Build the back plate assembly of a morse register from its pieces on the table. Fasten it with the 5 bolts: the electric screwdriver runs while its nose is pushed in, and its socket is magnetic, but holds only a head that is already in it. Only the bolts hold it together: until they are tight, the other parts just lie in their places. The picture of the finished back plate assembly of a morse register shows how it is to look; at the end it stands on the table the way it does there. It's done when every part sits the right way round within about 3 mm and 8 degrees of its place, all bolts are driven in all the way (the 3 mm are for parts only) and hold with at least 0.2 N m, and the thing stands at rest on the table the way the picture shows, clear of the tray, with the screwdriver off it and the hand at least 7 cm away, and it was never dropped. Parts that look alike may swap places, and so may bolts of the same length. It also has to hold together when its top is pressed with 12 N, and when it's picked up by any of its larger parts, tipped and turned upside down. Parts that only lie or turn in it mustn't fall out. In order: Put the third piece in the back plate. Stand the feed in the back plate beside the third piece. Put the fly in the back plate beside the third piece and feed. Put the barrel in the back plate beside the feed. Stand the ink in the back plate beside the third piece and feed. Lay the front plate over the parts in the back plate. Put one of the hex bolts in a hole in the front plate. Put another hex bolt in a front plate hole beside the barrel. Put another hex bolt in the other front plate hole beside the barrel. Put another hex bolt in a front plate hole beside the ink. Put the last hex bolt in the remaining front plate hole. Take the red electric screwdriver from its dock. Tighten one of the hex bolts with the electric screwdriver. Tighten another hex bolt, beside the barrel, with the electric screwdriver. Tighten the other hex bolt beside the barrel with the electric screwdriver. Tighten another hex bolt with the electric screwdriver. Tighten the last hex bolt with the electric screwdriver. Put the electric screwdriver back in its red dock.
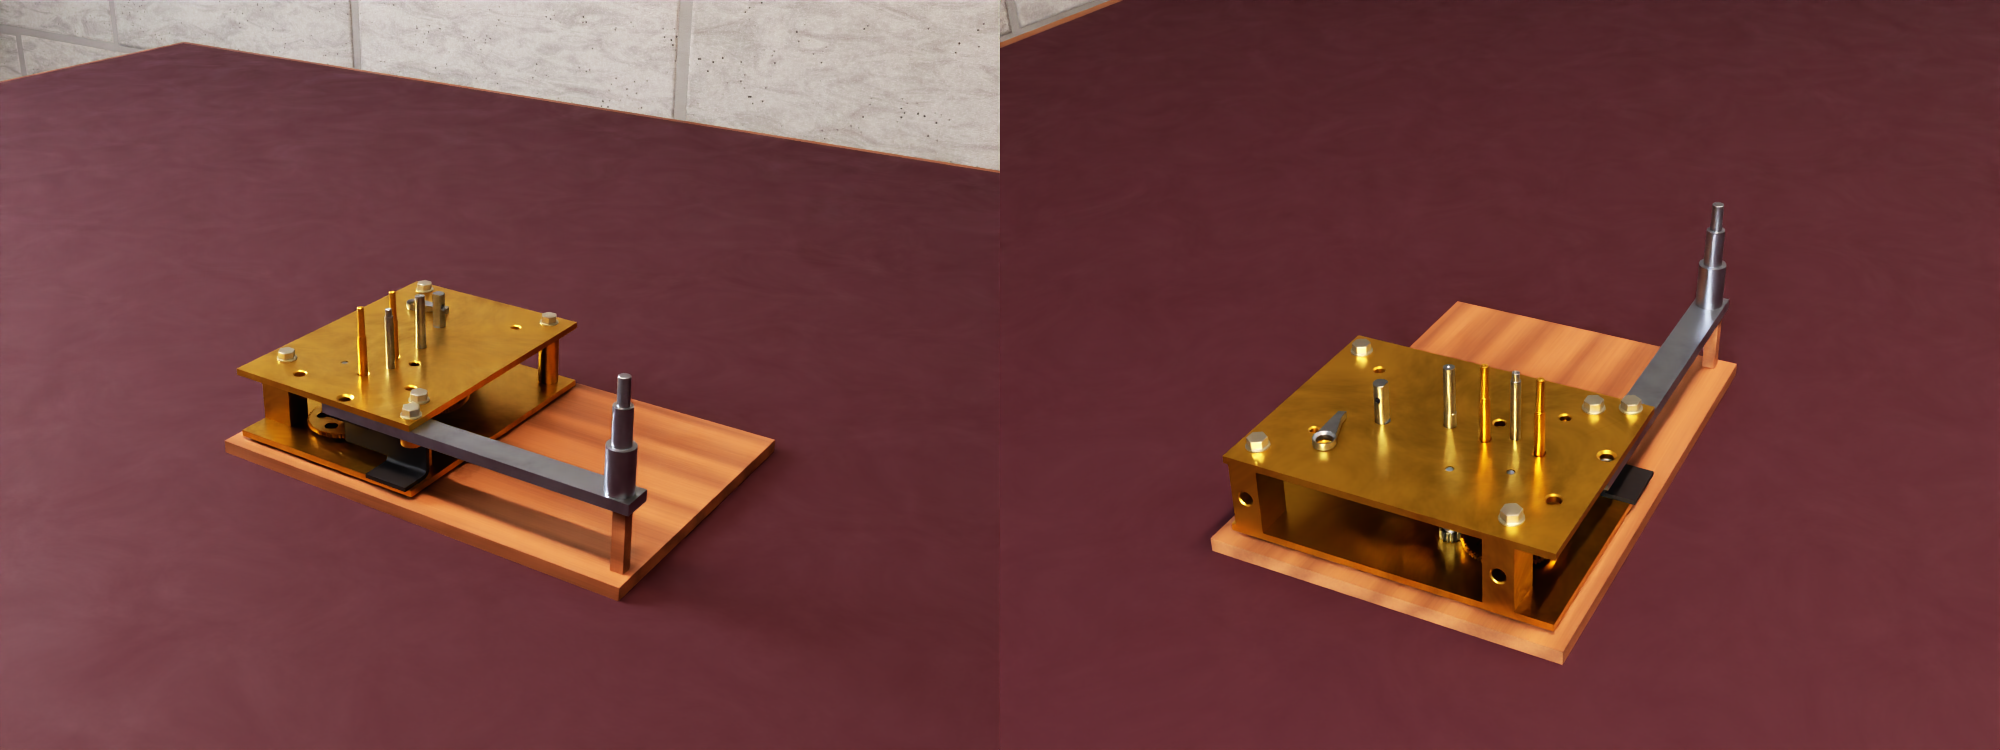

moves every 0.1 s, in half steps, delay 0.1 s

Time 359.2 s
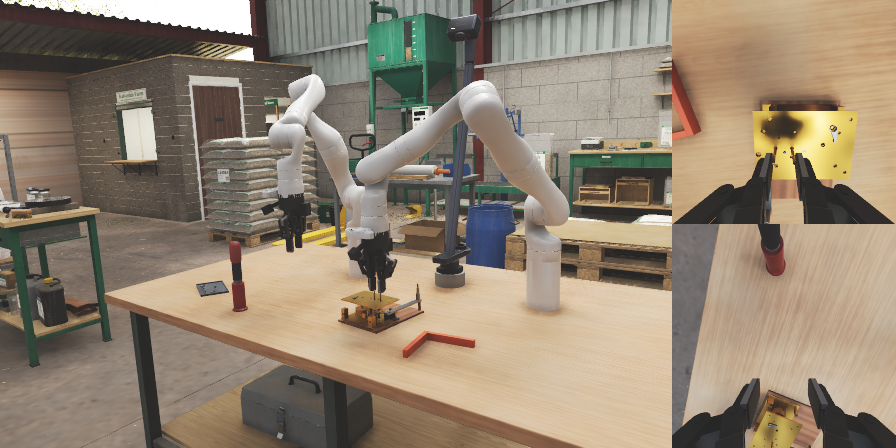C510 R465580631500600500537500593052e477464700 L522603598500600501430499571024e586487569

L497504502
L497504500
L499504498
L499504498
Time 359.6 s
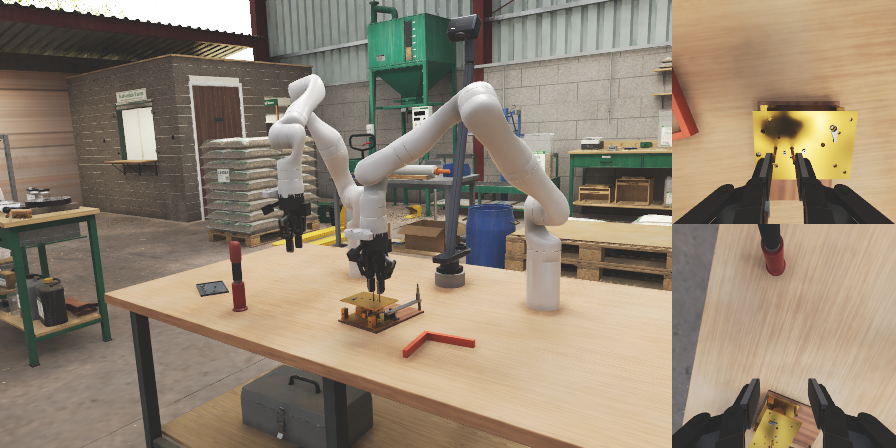C510 R465580631500600500537500593052e477464700 L522605599500600501430499571024e585488569

hold
L500500500
L501502502
hold
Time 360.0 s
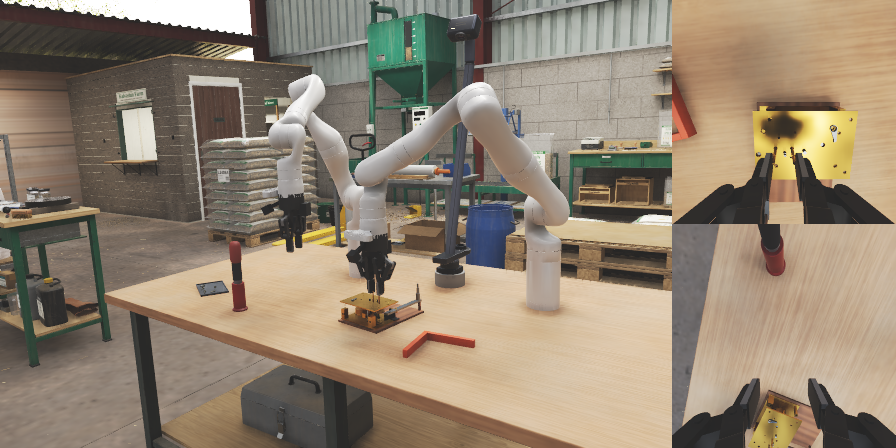C510 R465580631500600500537500593052e477464700 L521605599500600501430499571024e585488569

hold
hold
hold
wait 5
L500498500
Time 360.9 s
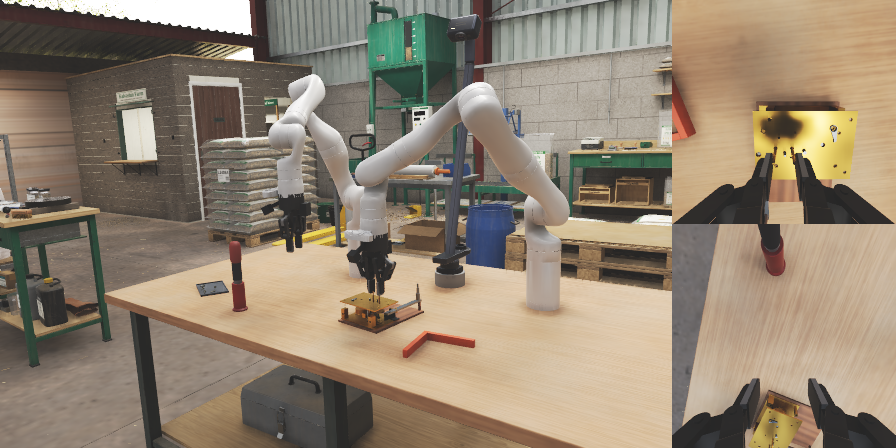C510 R465580631500600500537500593052e477464700 L522605599499600502430499571024e585488569

L500496500
L500496500
hold
hold
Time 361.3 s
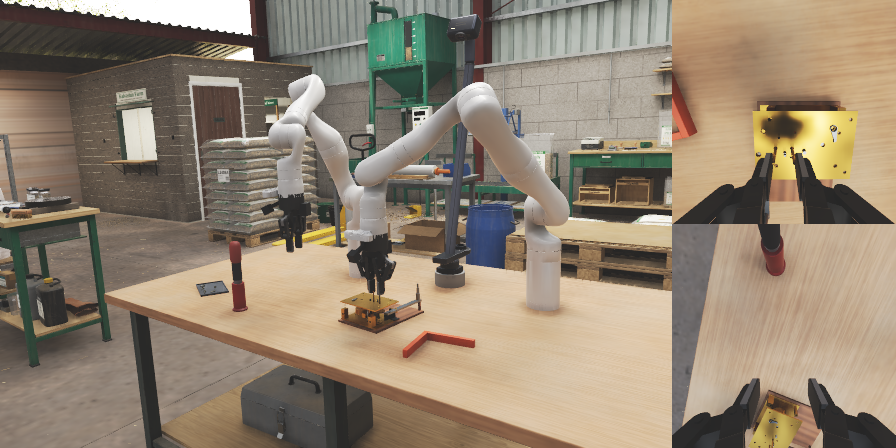C510 R465580631500600500537500593052e477464700 L522605599500600501430499571024e585488569

L500498500
L500500500
hold
hold
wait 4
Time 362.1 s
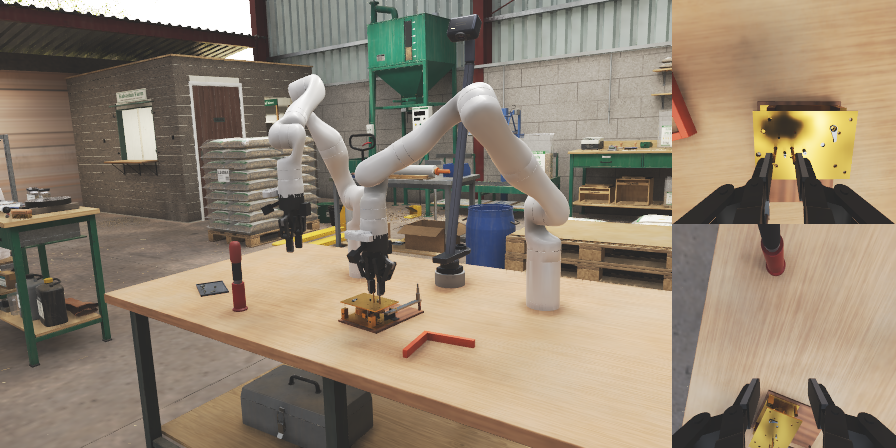C510 R465580631500600500537500593052e477464700 L522605599500600501430499571024e585488569

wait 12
L499502498
L499508498
L500512500
L498510501
L498508501
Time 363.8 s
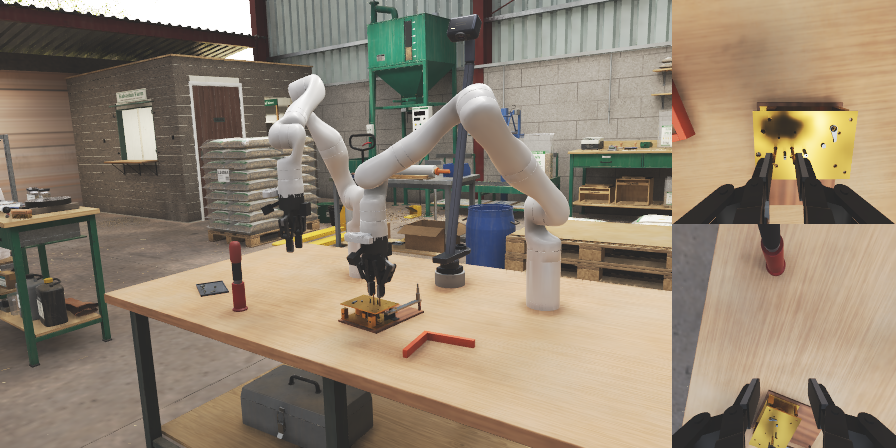C510 R465580631500600500537500593052e477464700 L522607599500600501430499571024e584489569

L500506500
L501504502
L501502502
L501502502
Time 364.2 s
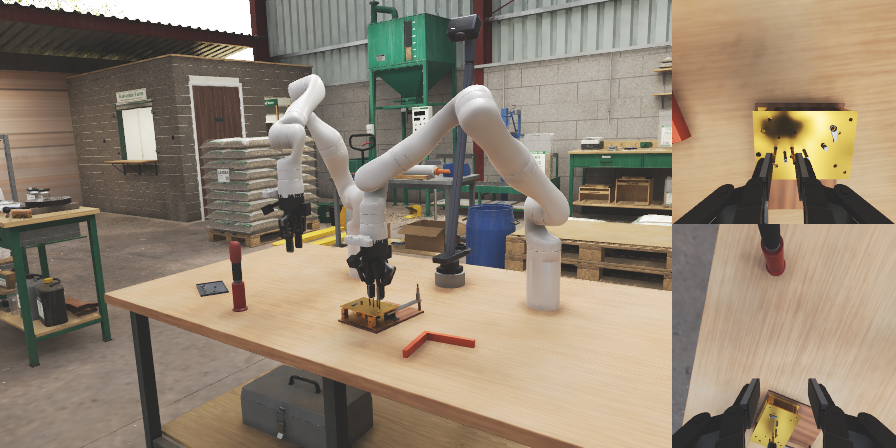C510 R465580631500600500537500593052e477464700 L522609599500600501430499571024e583489569

L500502500
hold
hold
hold
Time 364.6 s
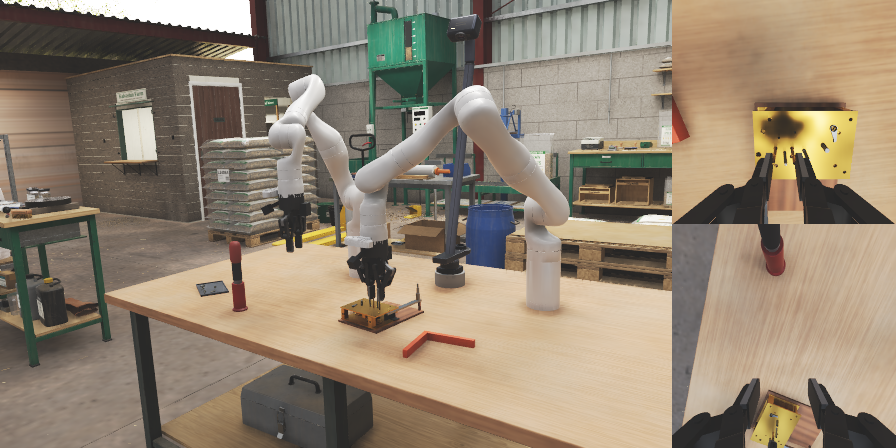C510 R465580631500600500537500593052e477464700 L522609599500600501430499571024e583490569

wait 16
L502498499
hold
hold
hold
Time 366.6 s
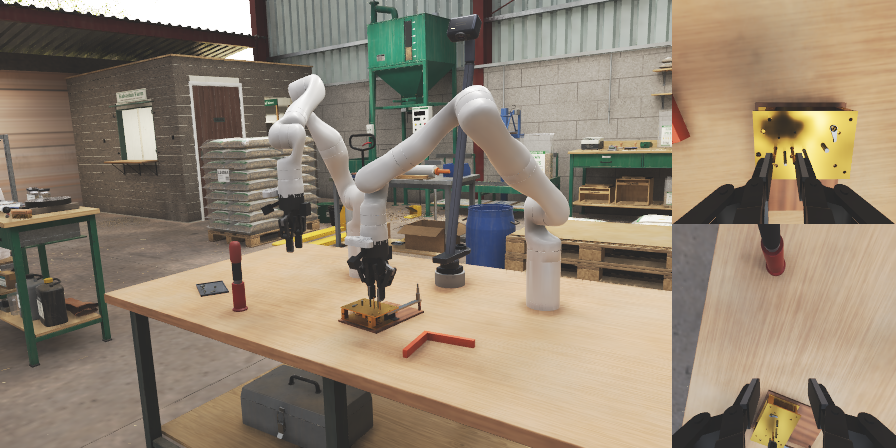C510 R465580631500600500537500593052e477464700 L522609599500600501430499571024e583490569

hold
L500500500
hold
L500502500
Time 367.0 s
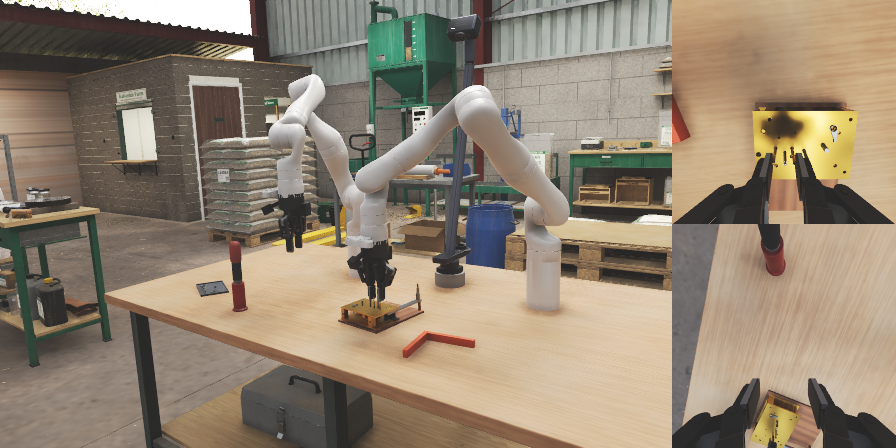C510 R465580631500600500537500593052e477464700 L522609599500600501430499571024e583490569

hold
L500504500
hold
hold
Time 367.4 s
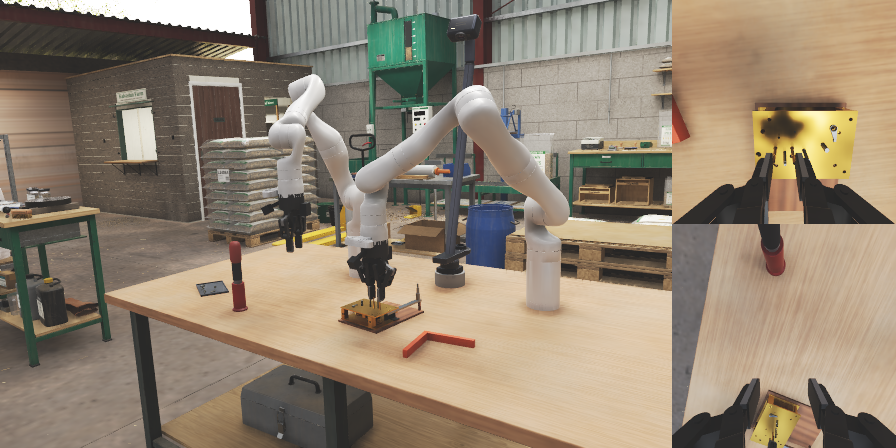C510 R465580631500600500537500593052e477464700 L522609599500600501430499571024e583490569

L502504499500500500515
L502504499500500500512
hold
hold
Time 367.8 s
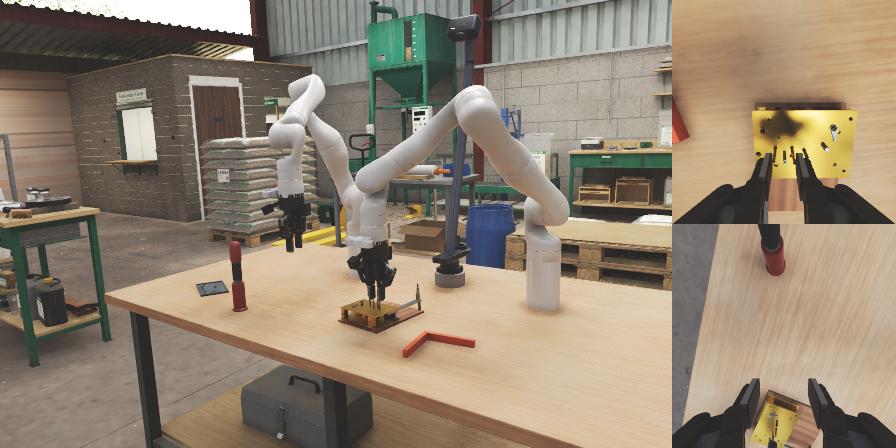C510 R465580631500600500537500593052e477464700 L522610599500600501430499572034e583490569

hold
hold
L499494498
L499484498
L499468498
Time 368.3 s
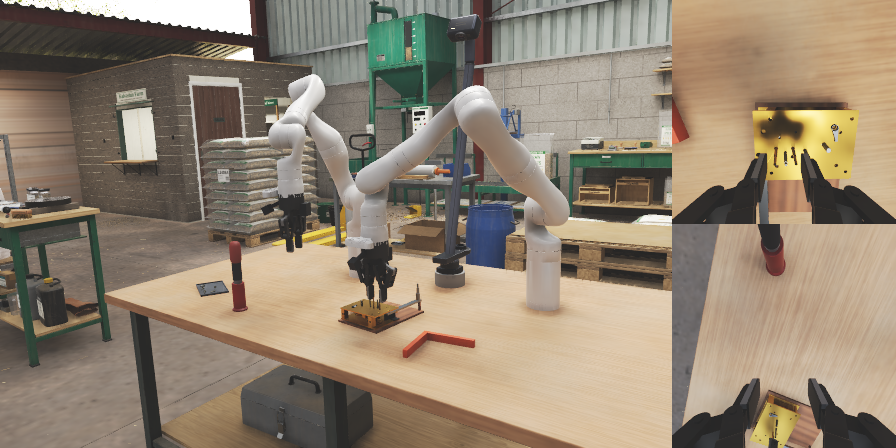C510 R465580631500600500537500593052e477464700 L522609598500600501430499572037e584489569

L502456499
L500450497
L499458498
L500472500
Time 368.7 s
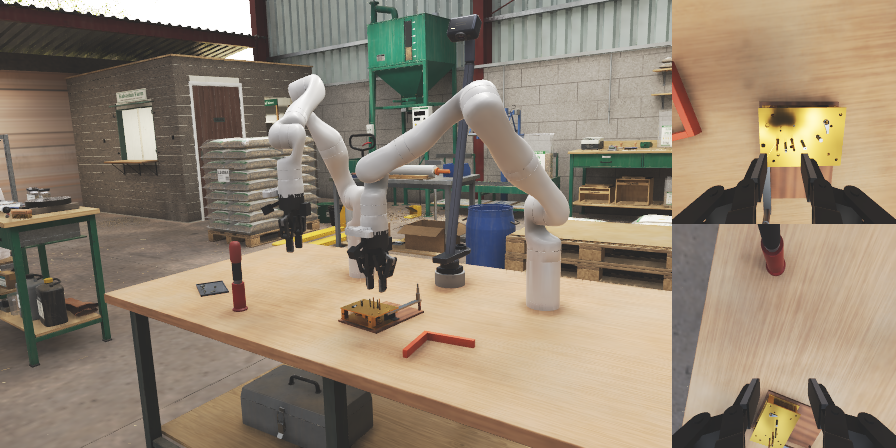C510 R465580631500600500537500593052e477464700 L522600598500600501430499571037e587485570

hold
hold
hold
hold
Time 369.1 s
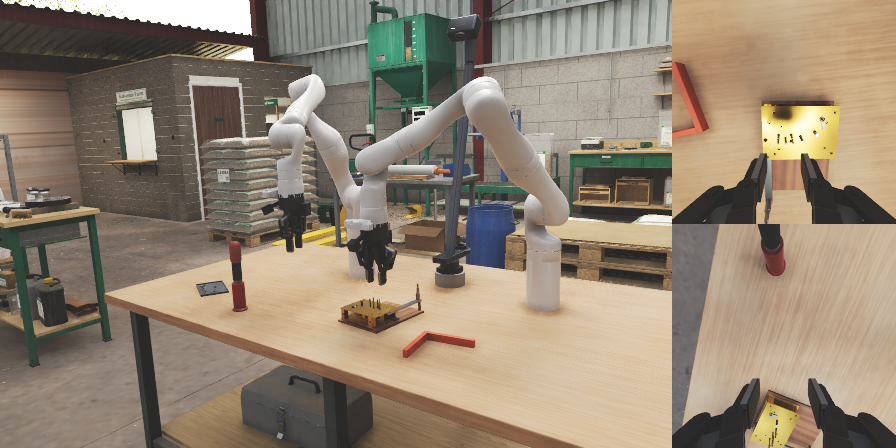C510 R465580631500600500537500593052e477464700 L522598598500600501430499572037e588485570

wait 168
L498502501
L498508501
L497518502500500500503
L497528500
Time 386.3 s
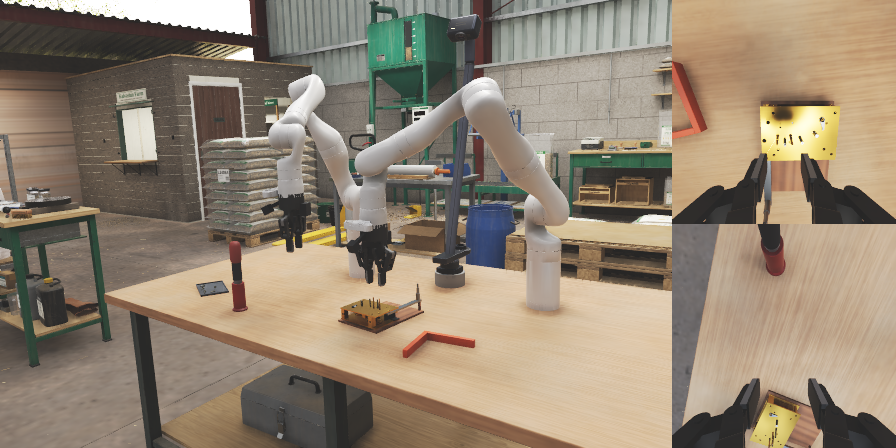C510 R465580631500600500537500593052e477464700 L522600598500600501430499571040e587486570

L497532500499500498496
L500530500
L501528504498500501500
L501522502
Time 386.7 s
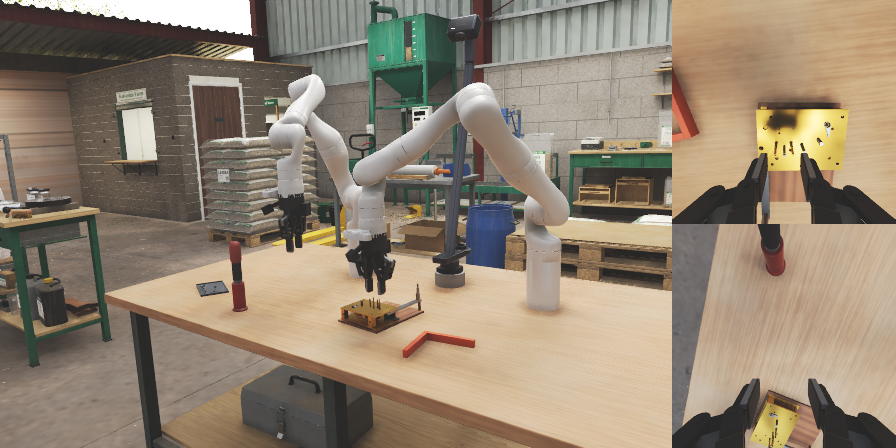C510 R465580631500600500537500593052e477464700 L521605598501600500430500571035e584488570

L501516502
L499512498
L501512502
hold
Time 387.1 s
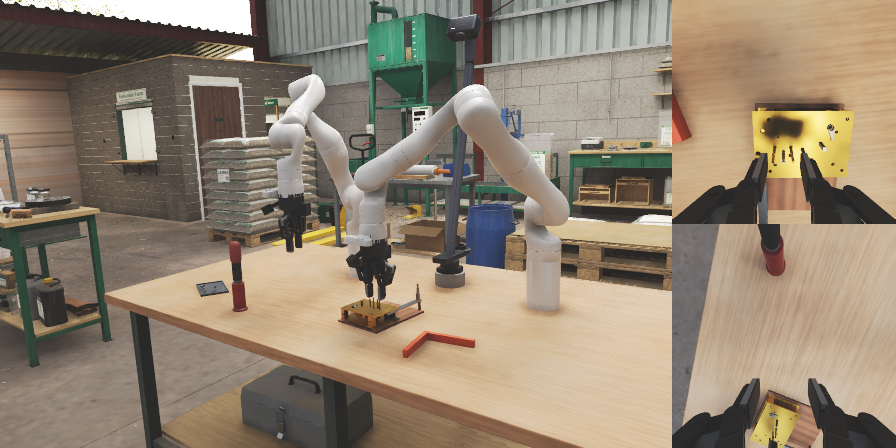C510 R465580631500600500537500593052e477464700 L521609599500600500430500571035e583489570

hold
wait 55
L500500500500500500465
hold
hold
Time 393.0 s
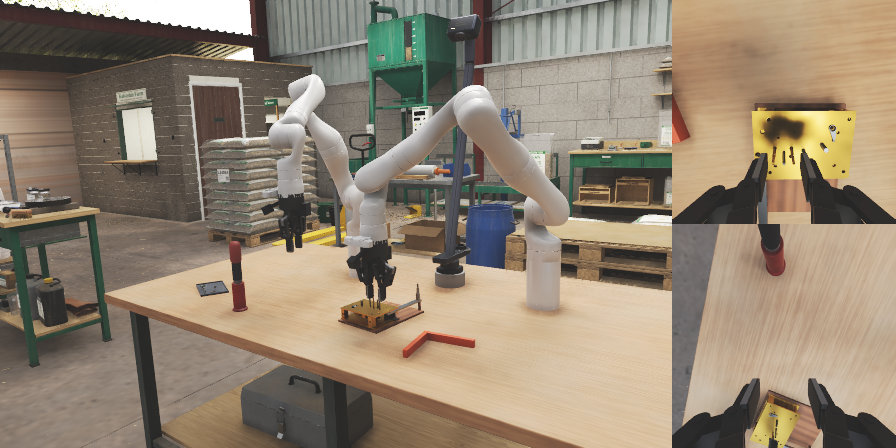C510 R465580631500600500537500593052e477464700 L521609599500600500430500571034e583489570

hold
hold
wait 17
L502502499503500500500
hold
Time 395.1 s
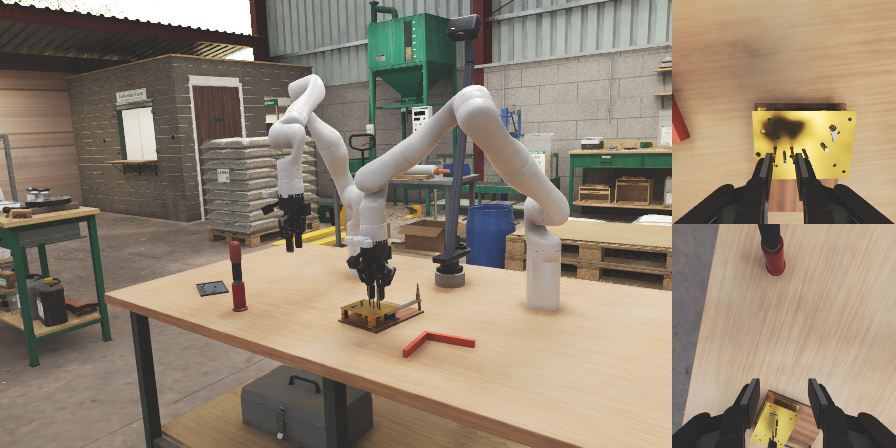C510 R465580631500600500537500593052e477464700 L521609599500600500430500571024e583489570

hold
L502502499
hold
hold
L503500498
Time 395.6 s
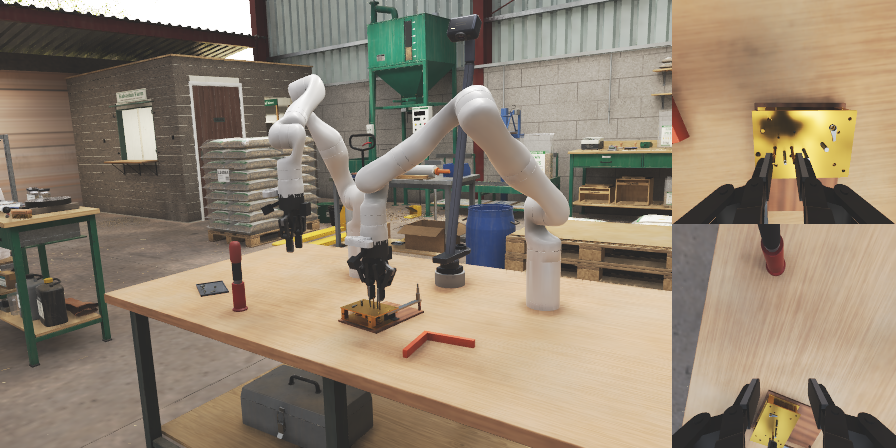C510 R465580631500600500537500593052e477464700 L522609599500600501430499571024e583490569

hold
L502500496501500502500
hold
L500498497
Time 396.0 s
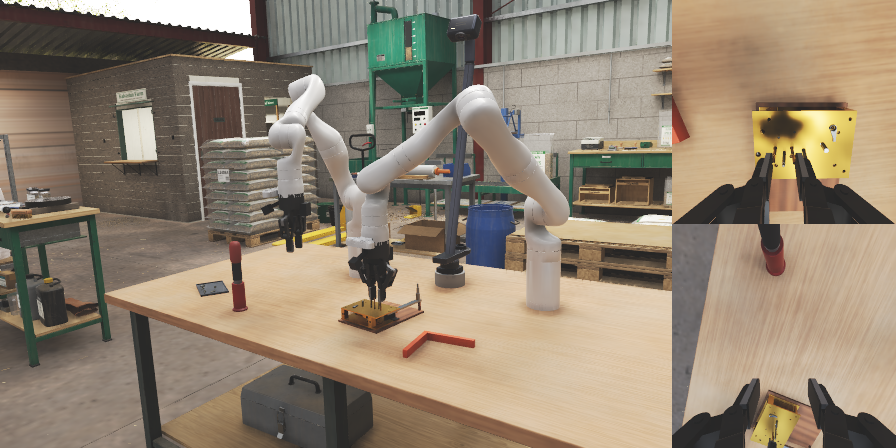C510 R465580631500600500537500593052e477464700 L522610598499600502430498571024e584489568

hold
hold
L499498498
hold
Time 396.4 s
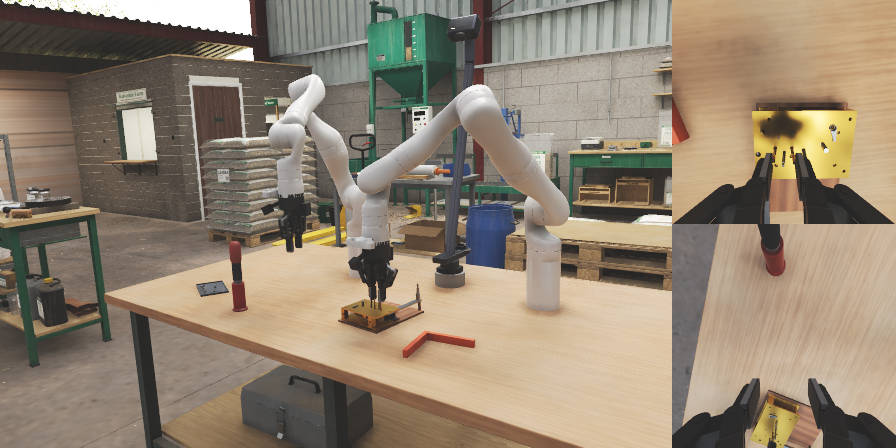C510 R465580631500600500537500593052e477464700 L522610598499600502430498571024e584489568

hold
hold
hold
hold
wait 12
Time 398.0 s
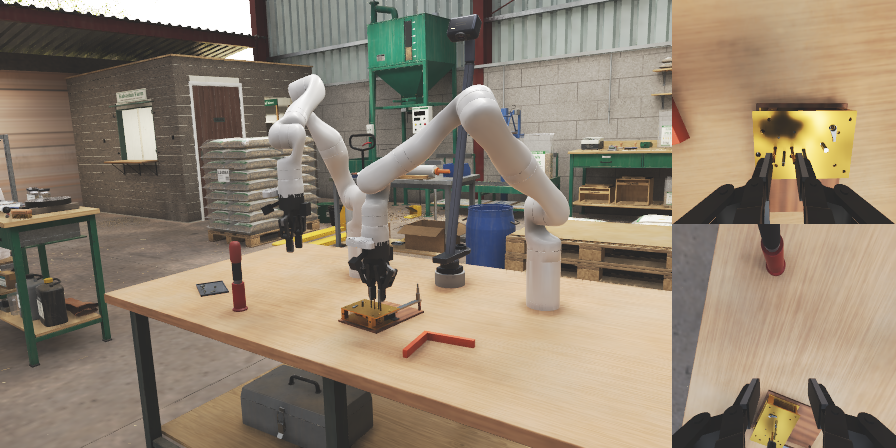C510 R465580631500600500537500593052e477464700 L522610598499600502430498571024e584490568

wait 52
L500498500
hold
L498498501
hold
L497496502
L500496503502500499500
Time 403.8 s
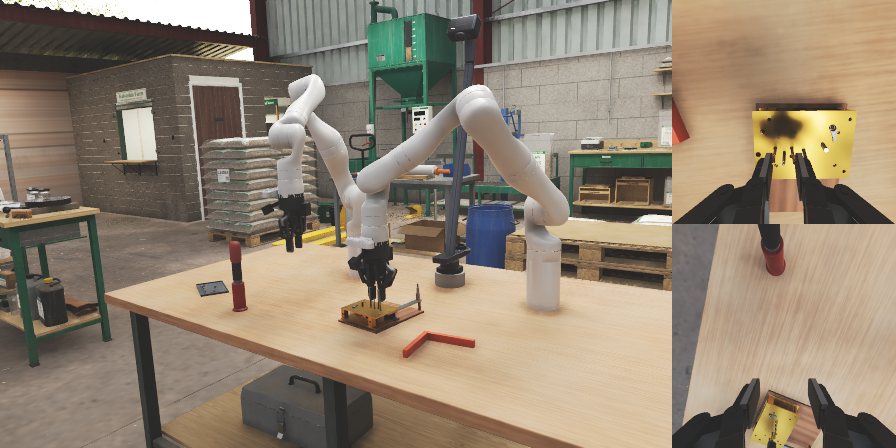C510 R465580631500600500537500593052e477464700 L522610598499600502430498571024e584490568

L498496504
L500500503
hold
L500500500
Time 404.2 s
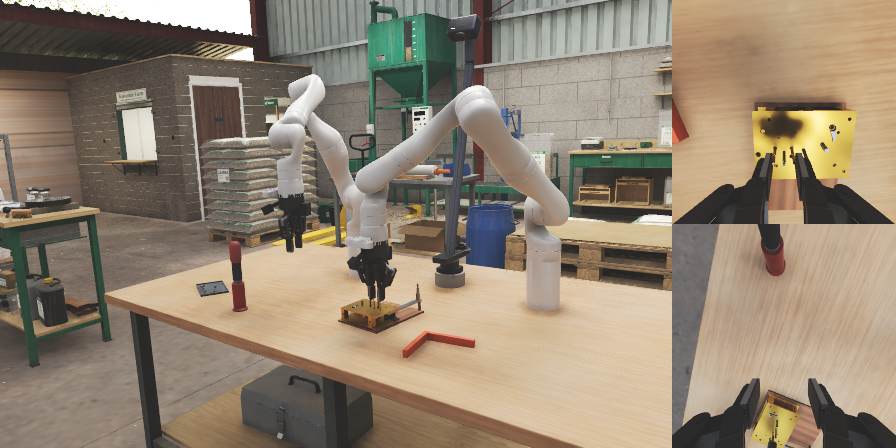C510 R465580631500600500537500593052e477464700 L522610599500600502430498571024e583490568

L497500500
hold
hold
L500498500500500500514
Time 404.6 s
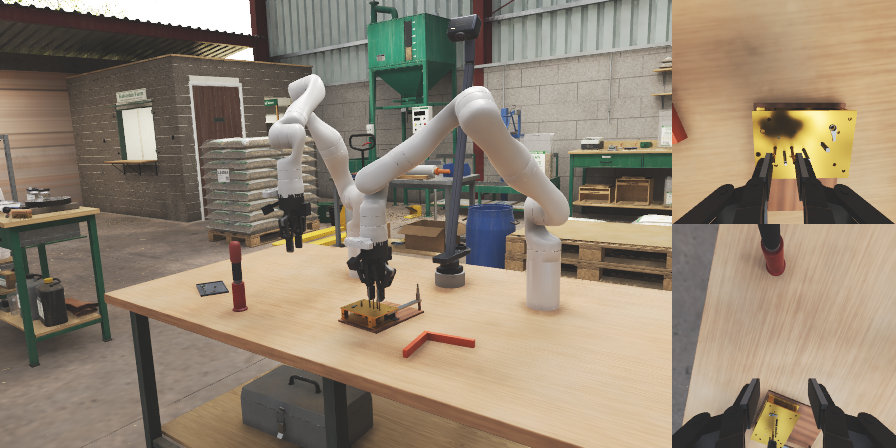C510 R465580631500600500537500593052e477464700 L521610599500600502430498571024e583490568

L502498499500500500512
hold
hold
hold
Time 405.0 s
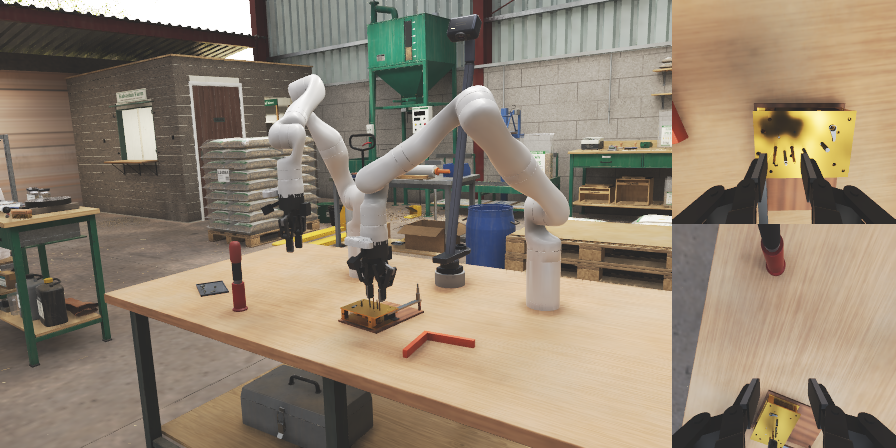C510 R465580631500600500537500593052e477464700 L522609598500600502430498571037e583490568

L500502500
L500496500
L500484500
L498466501
L500450500
L500448500
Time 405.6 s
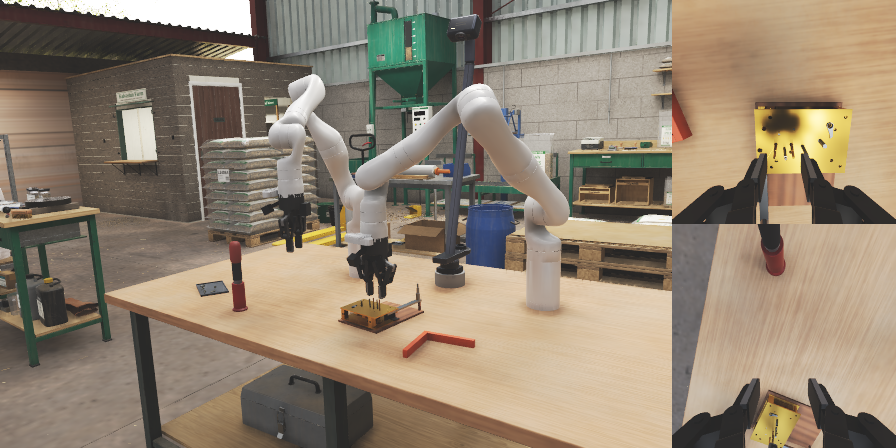C510 R465580631500600500537500593052e477464700 L522606599500600502430498571037e585489568

L500458500
L501476502
hold
hold
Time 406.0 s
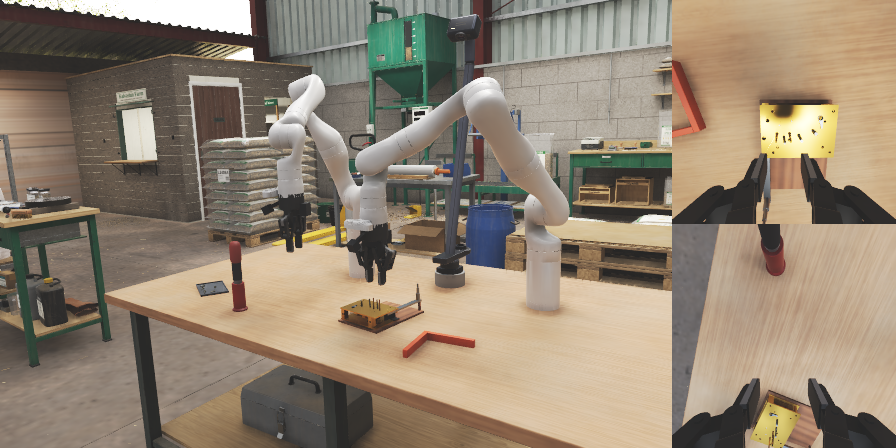C510 R465580631500600500537500593052e477464700 L522597599499600502430498571037e588485570

hold
hold
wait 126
L500504500498500501503
L500512500
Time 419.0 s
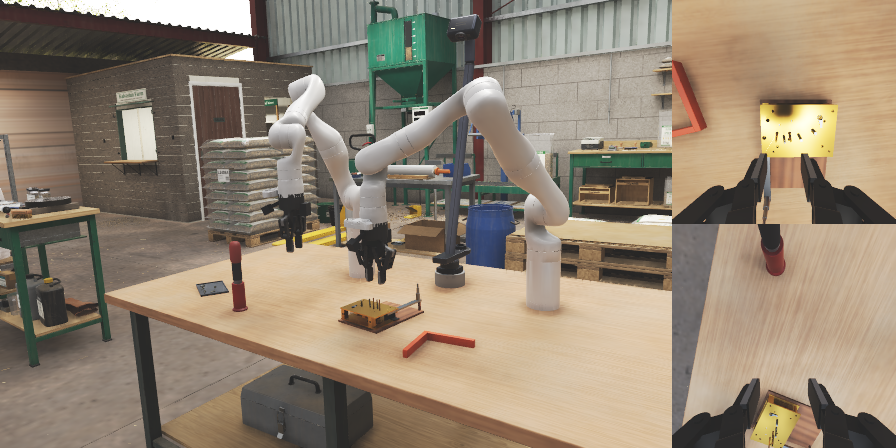C510 R465580631500600500537500593052e477464700 L522597599500600502430498571037e588485570

L498522501499500498496
L498532501499500498500
L498536501497500500500
L499532498
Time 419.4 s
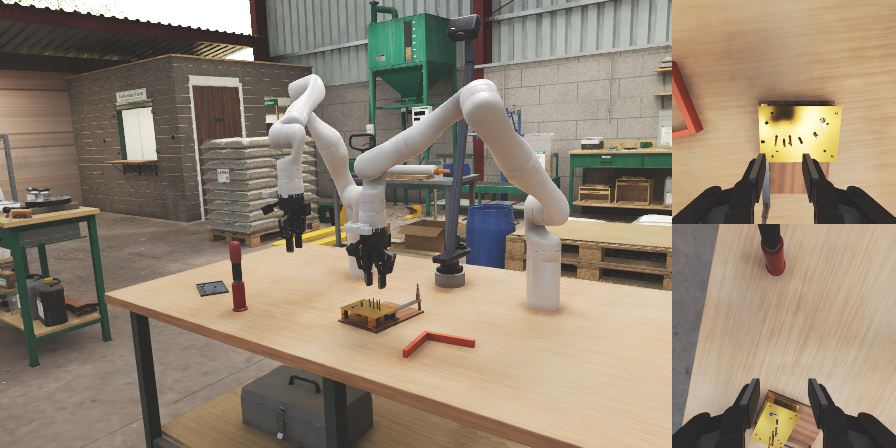C510 R465580631500600500537500593052e477464700 L521602599500600501430499571034e585487570

L500528500
L500522500
L499518498
L499514498
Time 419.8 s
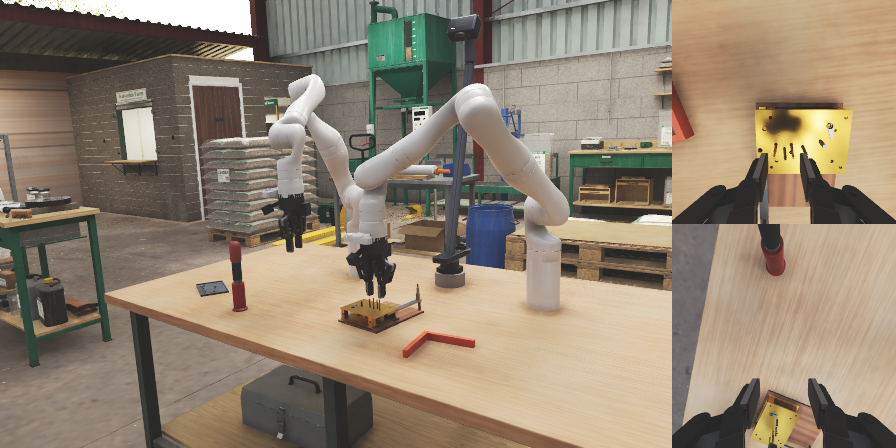C510 R465580631500600500537500593052e477464700 L521608599500600500430500571034e583489570

L500510500
hold
hold
L500500500500500500466
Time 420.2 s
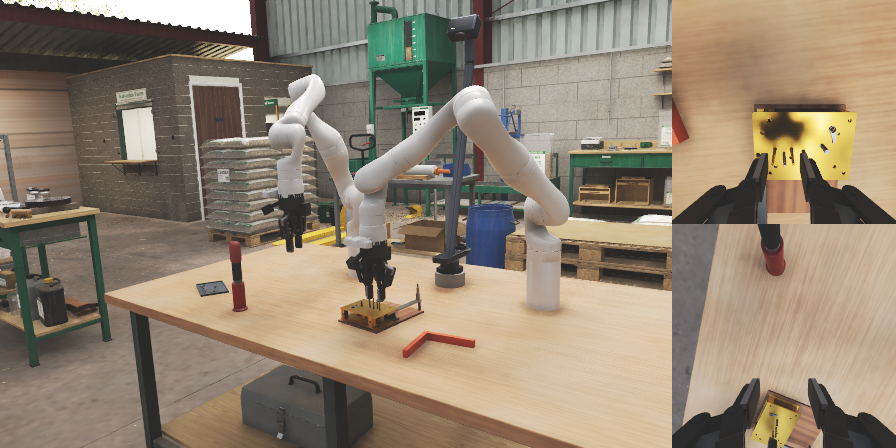C510 R465580631500600500537500593052e477464700 L521610599500600500430500571034e582490569

hold
hold
hold
hold
hold
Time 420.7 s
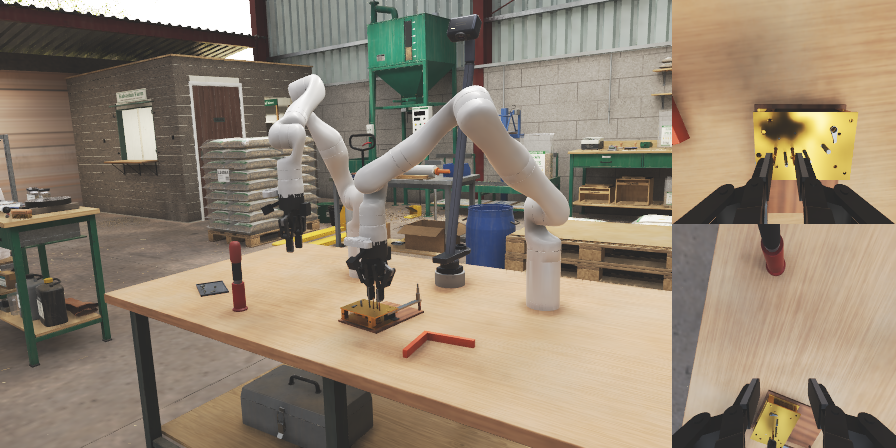C510 R465580631500600500537500593052e477464700 L521610599500600500430500571024e582490569

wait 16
L502500499
L503500500
hold
hold
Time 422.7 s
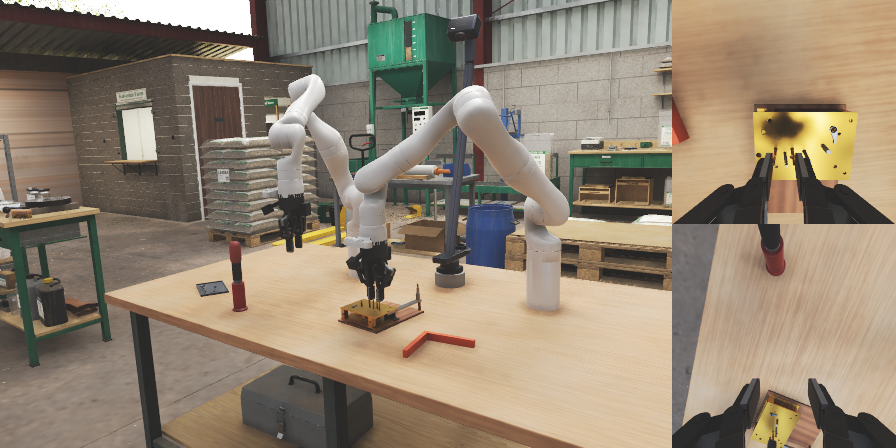C510 R465580631500600500537500593052e477464700 L521610599500600500430500571024e583490569

L502500499
hold
L503500498
hold
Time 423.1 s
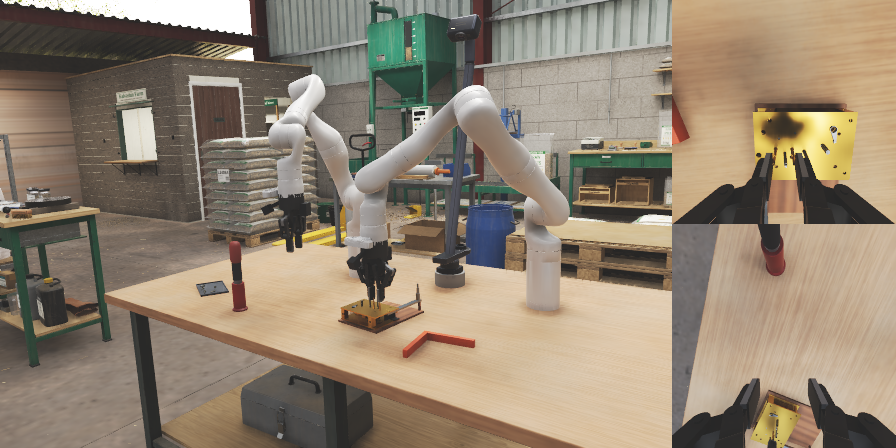C510 R465580631500600500537500593052e477464700 L522610598500600500430500571024e583489569

hold
hold
hold
hold
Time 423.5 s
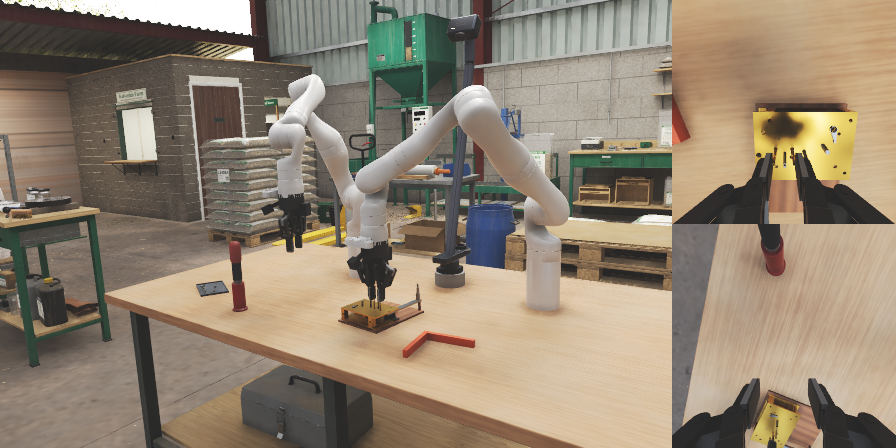C510 R465580631500600500537500593052e477464700 L522610598500600500430500571024e583489569

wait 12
L501500502
hold
L500500503
hold
hold
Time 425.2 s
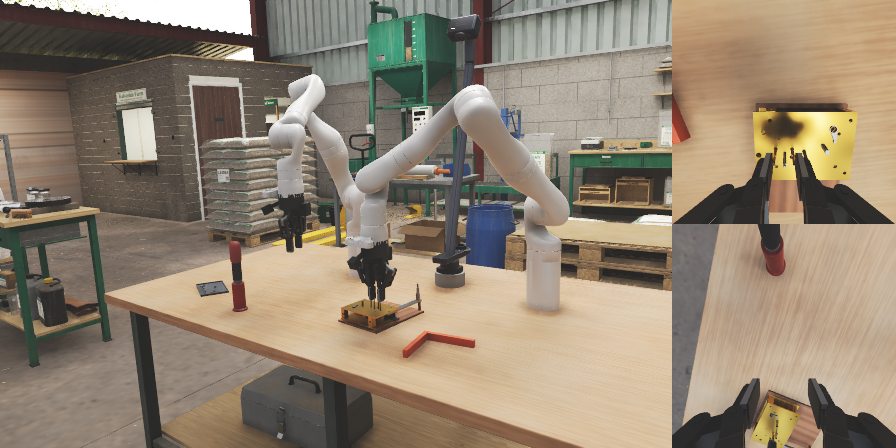C510 R465580631500600500537500593052e477464700 L522610598500600500430500571024e583489569

hold
hold
hold
hold
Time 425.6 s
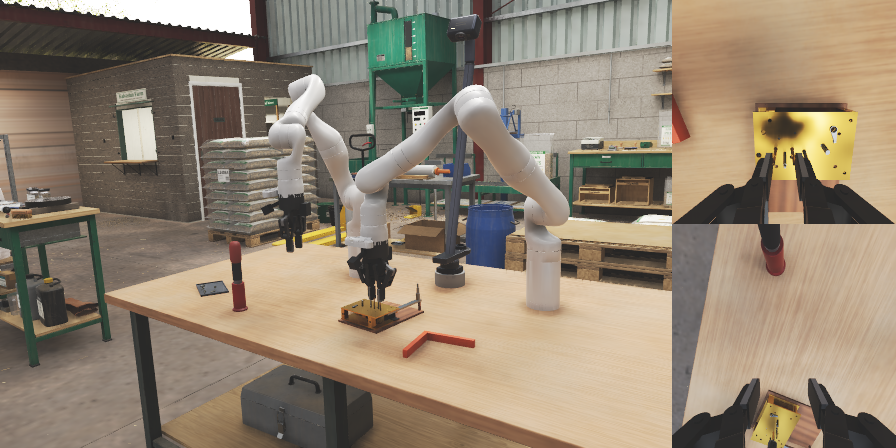C510 R465580631500600500537500593052e477464700 L522610599500600500430500571024e583489569

hold
hold
hold
hold
hold
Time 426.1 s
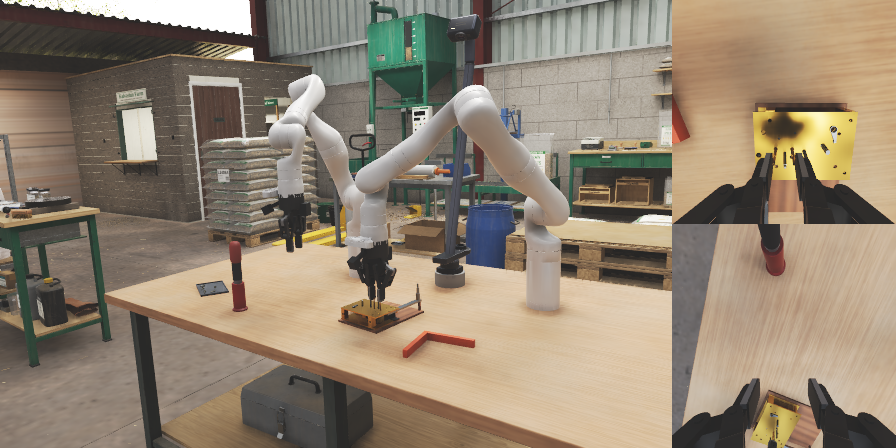C510 R465580631500600500537500593052e477464700 L522610599500600500430500571024e583489569

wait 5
L500498500
hold
L499500498
hold
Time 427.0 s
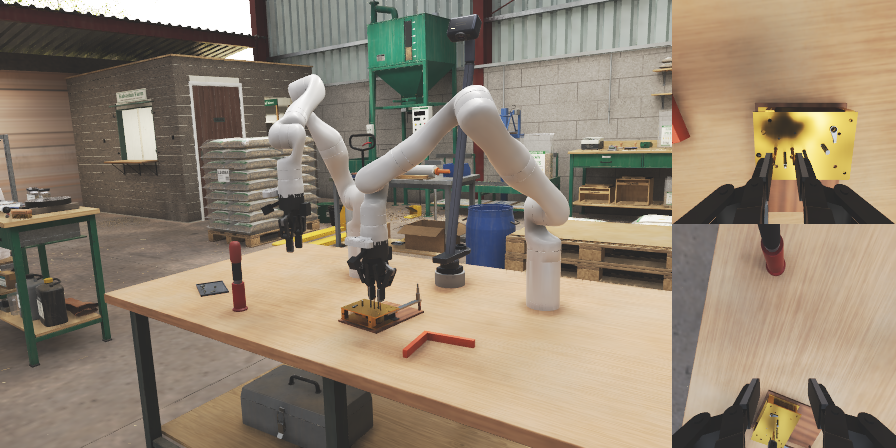C510 R465580631500600500537500593052e477464700 L522610599500600500430500571024e583489569

L498500497
hold
hold
hold
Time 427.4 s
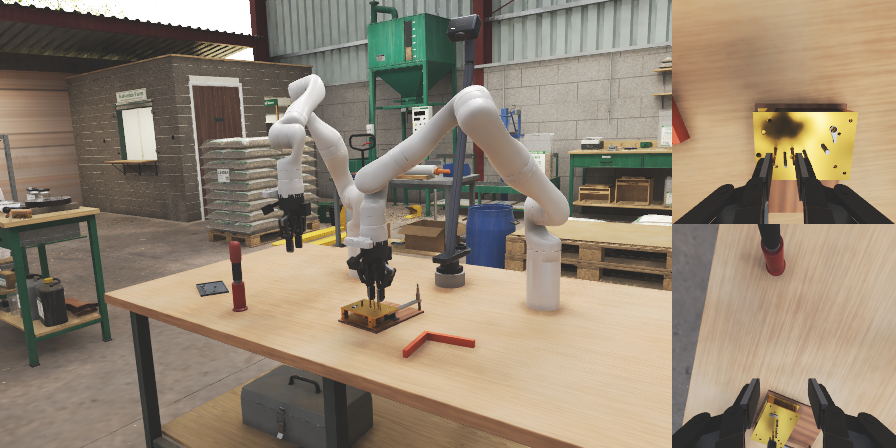C510 R465580631500600500537500593052e477464700 L521610598500600500430500572024e583490569

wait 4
L500500500500500500514
L500500500500500500511
hold
hold
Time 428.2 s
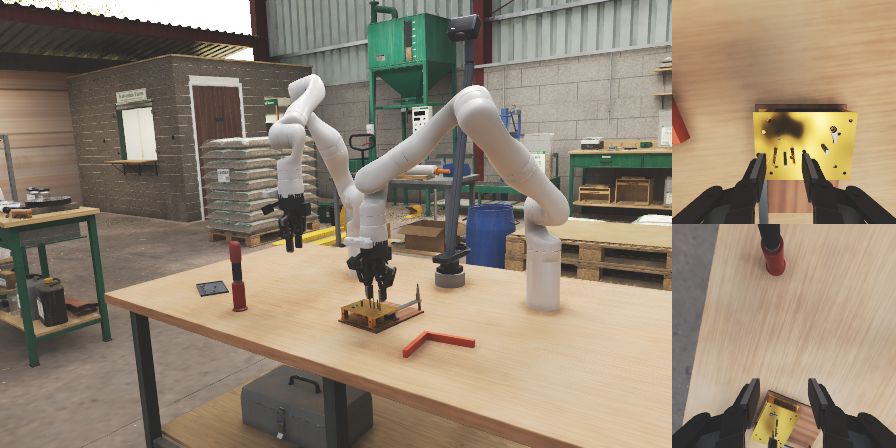C510 R465580631500600500537500593052e477464700 L521610598500600500430500571035e583490569

L500500500
hold
L500496500
L500484500
L500470500
L497456500
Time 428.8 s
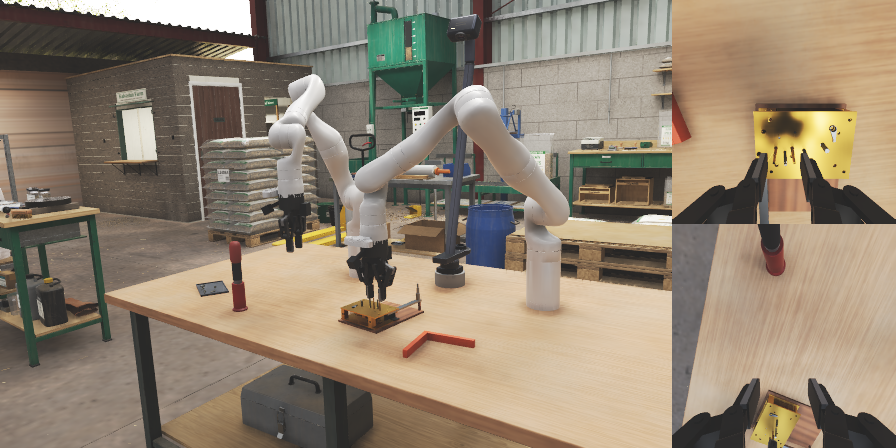C510 R465580631500600500537500593052e477464700 L521607598500600500430500572036e584488570

L497450500
L498454501e514488502
L502470503
L500484500
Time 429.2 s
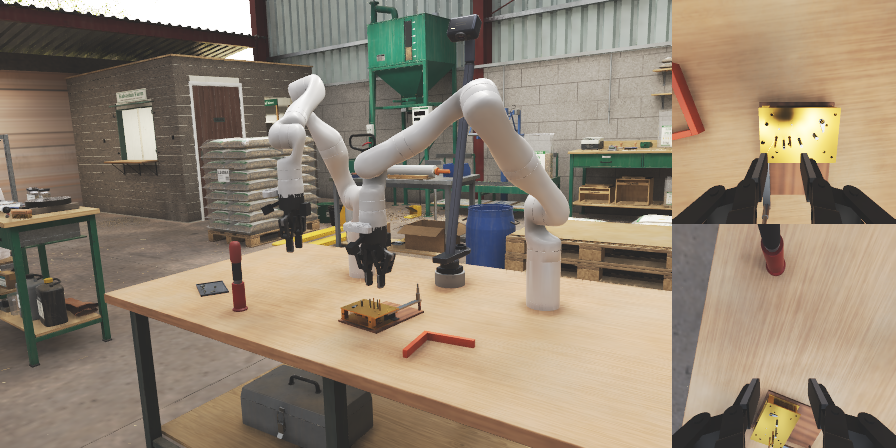C510 R465580631500600500537500593052e477464700 L521598599500600500430500572035e587485570

hold
hold
hold
hold
